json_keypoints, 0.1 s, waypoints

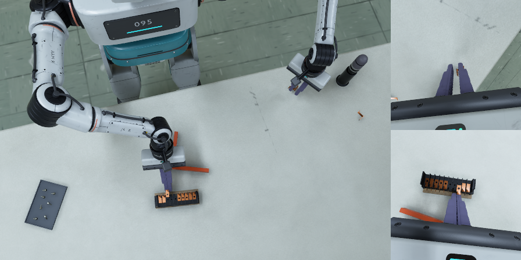R 546 -36 44, 50 -6 -87, -12 -99 0, 0. L 309 474 51, -1 -3 -100, -79 -61 3, 14. Base. Camera 727 7 1278, -27 7 -96, 22 97 1
{"right": {"points": [486.0, -28.4, 147.7, 546.8, -25.7, 43.7, 544.4, -45.5, 43.7]}, "left": {"points": [310.4, 477.8, 171.2, 296.0, 463.2, 51.8, 322.8, 484.1, 50.8]}, "base": [0.0, 0.0, 0.000]}

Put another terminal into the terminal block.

{"right": {"points": [486.4, -28.7, 144.1, 547.3, -25.8, 40.2, 544.9, -45.7, 40.2]}, "left": {"points": [305.5, 480.4, 170.9, 291.4, 469.2, 51.0, 318.7, 489.4, 50.8]}, "base": [-0.2, 0.0, 0.000]}
